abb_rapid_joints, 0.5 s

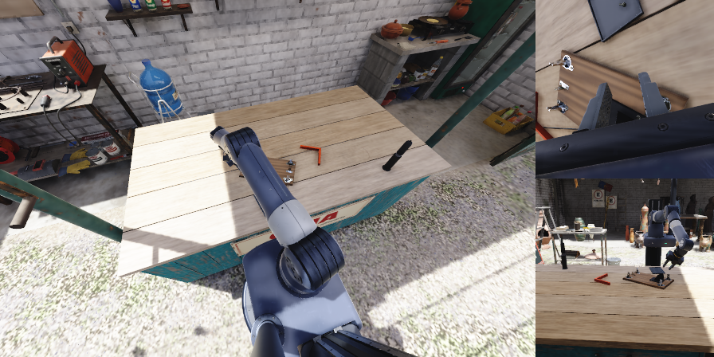R joints -13 85 32 -18 97 19, 591 56 852, -45 -42 -79, -7 90 -43, 36. Torso joints 590. Base. Camera 11 132 1604, 54 -18 -82, -31 -95 0
MoveAbsJ [-13.3,85.0,31.7,-17.9,96.8,18.5], vmax, fine, tool0;
g_MoveTo 36.1;
Set_torso [589.8];
Set_base [0.0,0.0,0.0];

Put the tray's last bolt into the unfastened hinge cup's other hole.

MoveAbsJ [-16.5,86.7,34.8,-22.3,100.4,3.5], vmax, fine, tool0;
Set_base [0.1,-0.1,0.0];
